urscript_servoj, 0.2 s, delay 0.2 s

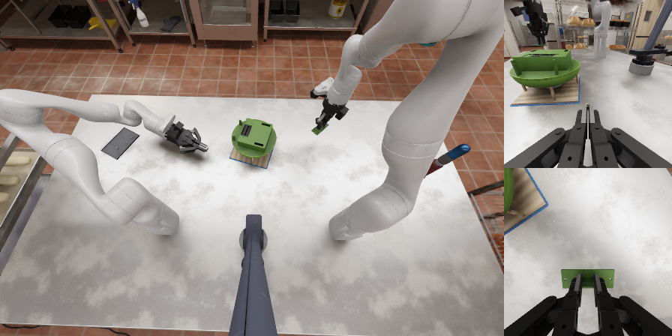R joints 30 25 30 114 -21 45 57, 441 -265 137, 1 5 -100, 70 -71 -2, 17. L joints -55 83 -50 103 -4 62 128, 360 224 66, -34 -91 -25, -94 35 1, 2. Camera -98 2 805, 44 1 -90, 3 -100 0
servoj([0.5220, 0.4286, 0.5261, 1.9971, -0.3643, 0.7872, 1.0013]) # right
rq_move(205) # right
servoj([-0.9617, 1.4454, -0.8696, 1.7907, -0.0661, 1.0773, 2.2375]) # left
rq_move(250) # left

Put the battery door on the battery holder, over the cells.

servoj([0.7258, 0.4250, 0.4904, 1.9291, -0.3458, 0.8239, 0.8983]) # right
rq_move(227) # right
rq_move(255) # left
